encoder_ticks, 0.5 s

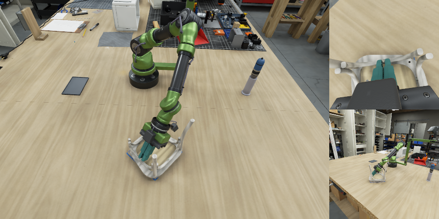R joints -55 52 -51 101 3 26 51, 513 49 48, 45 -41 -79, -66 -75 0, 6. Camera 835 110 656, -68 1 -73, -2 100 3
1420,2635,1469,3199,2077,2344,2630,6

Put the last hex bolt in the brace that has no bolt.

1421,2638,1470,3199,2079,2340,2632,0
